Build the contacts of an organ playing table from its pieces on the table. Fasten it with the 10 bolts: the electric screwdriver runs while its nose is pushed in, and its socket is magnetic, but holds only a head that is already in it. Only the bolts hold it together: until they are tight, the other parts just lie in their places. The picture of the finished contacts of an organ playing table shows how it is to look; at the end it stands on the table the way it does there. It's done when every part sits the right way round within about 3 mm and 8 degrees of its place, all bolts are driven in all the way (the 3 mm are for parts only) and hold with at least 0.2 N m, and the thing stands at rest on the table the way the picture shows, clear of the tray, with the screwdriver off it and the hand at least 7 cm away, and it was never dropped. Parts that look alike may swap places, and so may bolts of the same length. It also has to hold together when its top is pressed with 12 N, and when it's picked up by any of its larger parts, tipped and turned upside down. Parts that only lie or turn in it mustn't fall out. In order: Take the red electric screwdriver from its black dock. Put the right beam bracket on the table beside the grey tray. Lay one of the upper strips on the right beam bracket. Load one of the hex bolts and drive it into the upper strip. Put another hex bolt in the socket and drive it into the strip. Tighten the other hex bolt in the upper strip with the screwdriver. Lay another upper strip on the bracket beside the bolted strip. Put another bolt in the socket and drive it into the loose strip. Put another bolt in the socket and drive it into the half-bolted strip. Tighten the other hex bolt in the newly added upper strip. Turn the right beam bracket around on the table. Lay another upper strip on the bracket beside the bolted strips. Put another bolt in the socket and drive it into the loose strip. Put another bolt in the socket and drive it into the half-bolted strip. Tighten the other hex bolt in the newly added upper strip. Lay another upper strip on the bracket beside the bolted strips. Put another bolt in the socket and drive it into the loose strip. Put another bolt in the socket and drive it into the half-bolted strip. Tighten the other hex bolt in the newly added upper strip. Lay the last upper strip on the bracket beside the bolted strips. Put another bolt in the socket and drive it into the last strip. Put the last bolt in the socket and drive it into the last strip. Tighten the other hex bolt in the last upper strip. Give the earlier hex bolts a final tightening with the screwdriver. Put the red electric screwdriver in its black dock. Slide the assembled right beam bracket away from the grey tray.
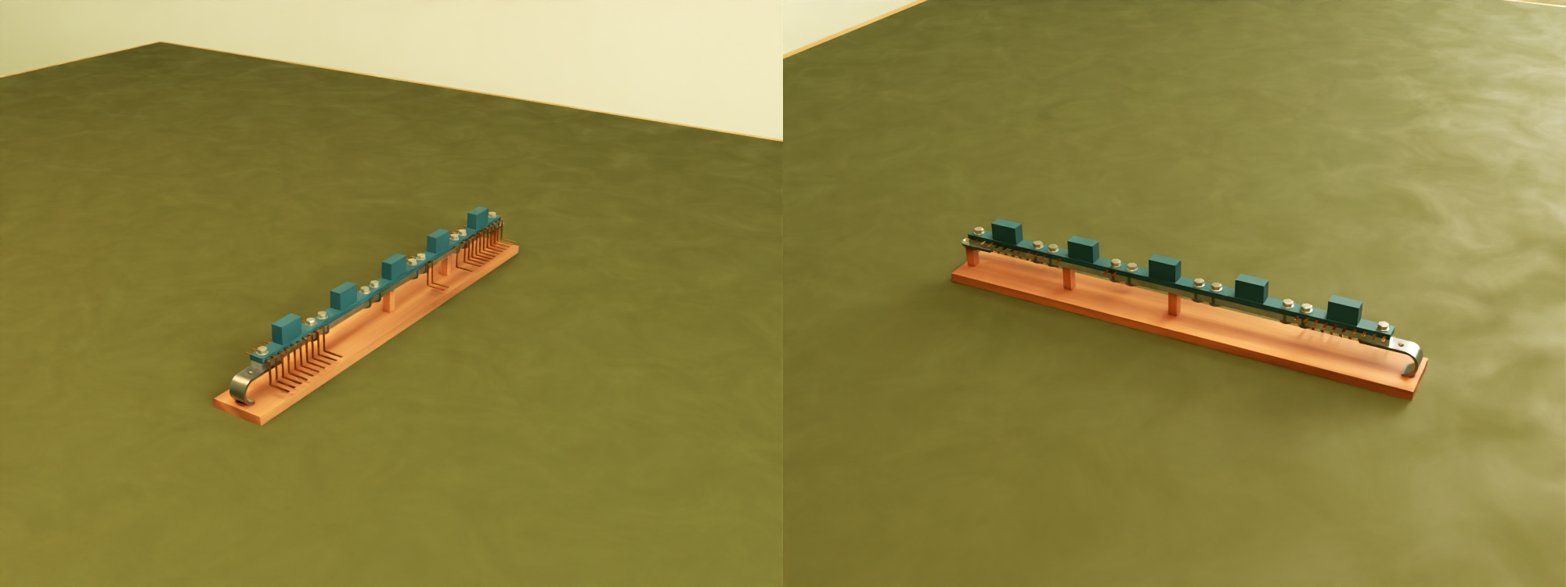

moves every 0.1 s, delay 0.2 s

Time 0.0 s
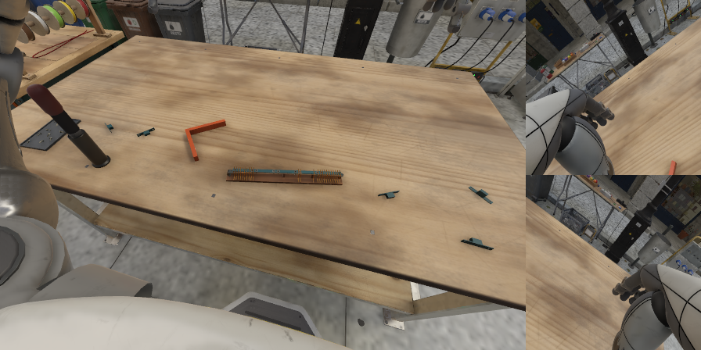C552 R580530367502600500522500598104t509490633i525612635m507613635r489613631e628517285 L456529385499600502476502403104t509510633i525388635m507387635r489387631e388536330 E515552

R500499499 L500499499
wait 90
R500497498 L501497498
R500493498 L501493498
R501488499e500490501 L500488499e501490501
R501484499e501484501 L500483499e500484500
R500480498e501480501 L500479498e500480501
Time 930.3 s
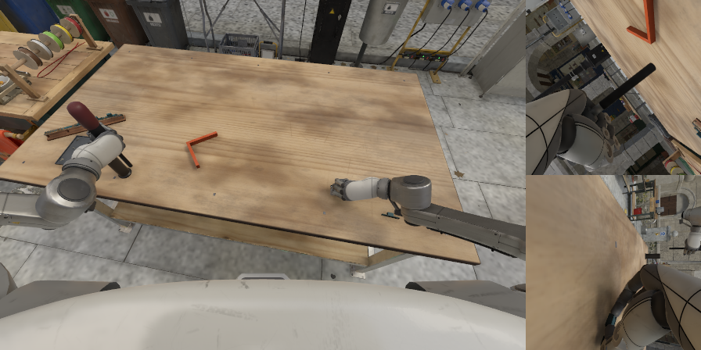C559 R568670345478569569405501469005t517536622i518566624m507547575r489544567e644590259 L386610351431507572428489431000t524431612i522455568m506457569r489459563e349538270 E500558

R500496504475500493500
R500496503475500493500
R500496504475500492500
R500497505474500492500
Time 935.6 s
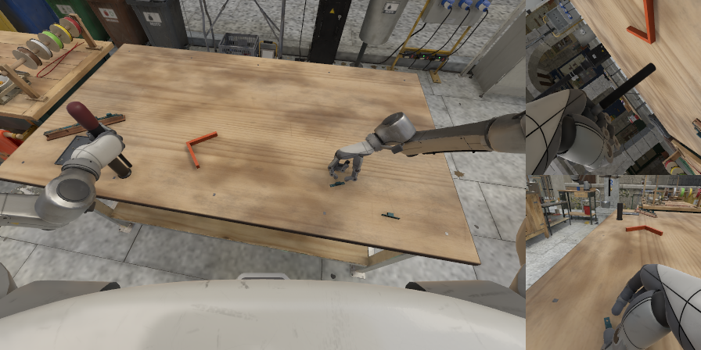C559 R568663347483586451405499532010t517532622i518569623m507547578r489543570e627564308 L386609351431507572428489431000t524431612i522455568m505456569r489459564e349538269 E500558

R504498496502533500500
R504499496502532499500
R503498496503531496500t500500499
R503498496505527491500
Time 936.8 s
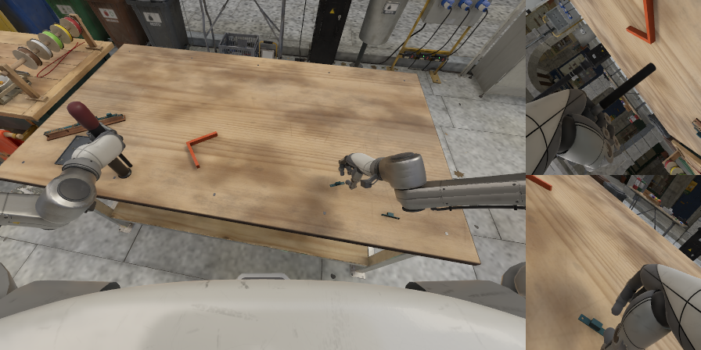C559 R571662347496600499469499595010t517532622i518569623m507547580r489543572e644562284 L386610351431507572428489431000t524431612i522455568m506457569r489459563e349538270 E500558

R500500499
hold
Lm500493496
hold
hold
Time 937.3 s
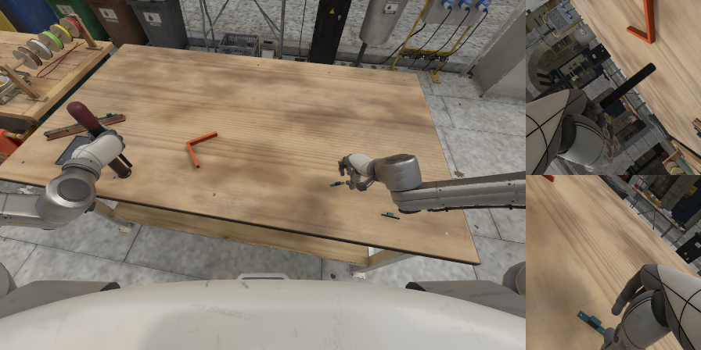C559 R571662347501600501468499595010t517532622i518569623m507547580r489543572e643562286 L386610351431507572428489431000t524431612i522455568m506457569r489459563e349538270 E500558

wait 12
Rt500501500i500499500 Lr501498497
R499501499500501500500t500502500i500498500r500500499 Lm500492496
R497504499500502500500t500504499i500496499m500500497r500500497
R495507499500503500500t500504499i500496499 Lr500499497
R493509498500503500500t500500501i500500501m500500501r500500501
R494509498500503500500 Lr499499497
R497508499
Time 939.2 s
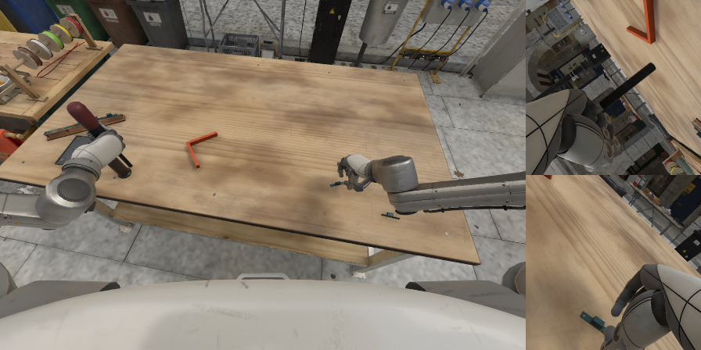C559 R570664347501600501471500596005t517535621i518566623m507547577r489543569e642564287 L386610351431507572428489431000t524431612i522455568m506457569r490459563e349538270 E500558

R498507499t500499500i500501500
R499505499
R500504499
R501504499
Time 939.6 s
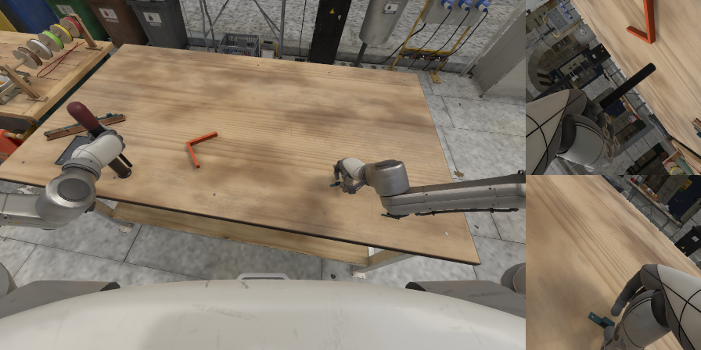C559 R568668346501600500473500596007t517534623i518568624m507546580r489543571e641568288 L386610351431507572428489431000t524431612i522455568m506457569r489459563e349538270 E500558

R501503499
R501502499
Lm500492497
hold
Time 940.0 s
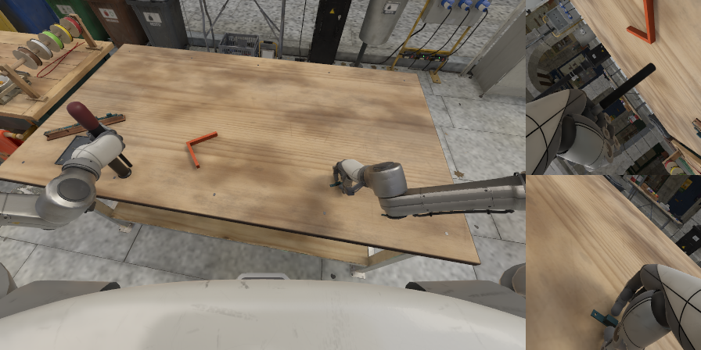C559 R568670346501600500473500596007t517534622i518568624m507547580r489543571e640570288 L386610351431507572428489431000t524431612i522455568m506457569r489459563e349538270 E500558

Rt500502500i500498500
Rt501505500i501495500
hold
Rt501505500i501495500
Rt501505500i500495500 Lm499493496
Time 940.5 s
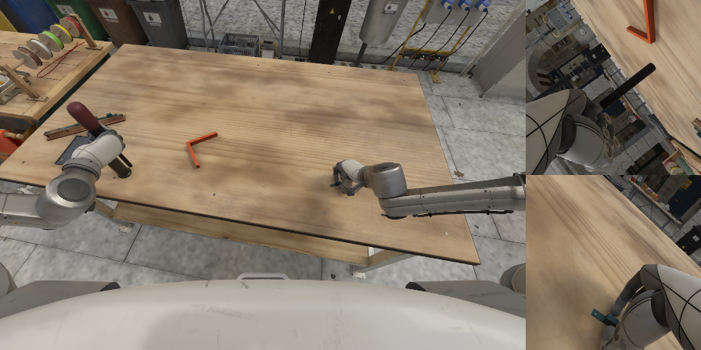C559 R568670346501600501473500596005t517535622i519566624m507547580r489543571e640570288 L386610351431507572428489431000t524431612i522455568m506456569r489459563e349538270 E500558

Rt501505500i500495500
Rt500501500i500499499
Rt500503498i500496497m500500499r500500499
Rt500505498i501495497m500500496r500500497
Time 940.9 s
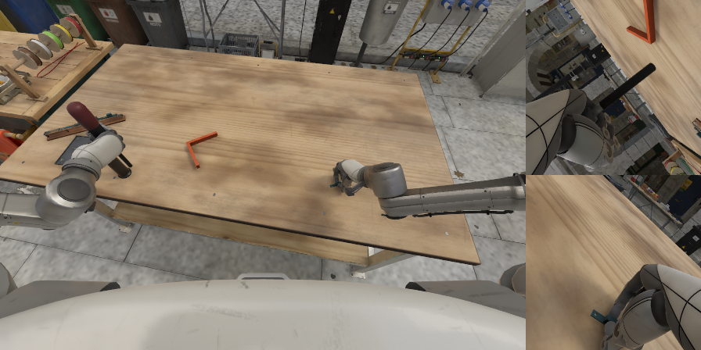C559 R568670346501600501473500596000t518540623i519562625m507547580r489543571e640570288 L386610351431507572428489431000t524431612i522455568m506457569r489459563e349538270 E500558

Rt500505498 Lr500499498
Rt500505499i501495498m500500496r500500497
Rt500505499m500500497r500500497
Rt500505499m500500497r500500497
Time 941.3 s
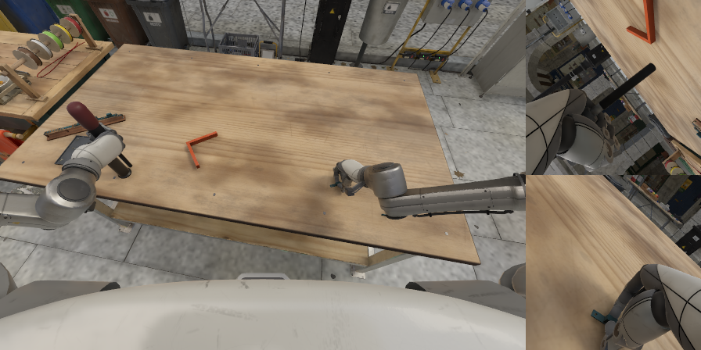C559 R568670346501600501473500596000t518541622i519561624m507547577r489544569e640570288 L386610351431507572428489431000t524431612i522455568m506457569r489459563e349538270 E500558

Rt500504498m500500497r500500497
Rt500504498m500500497r500501497
Rt500504498m500500497
Rt500504499m500501498r500501498
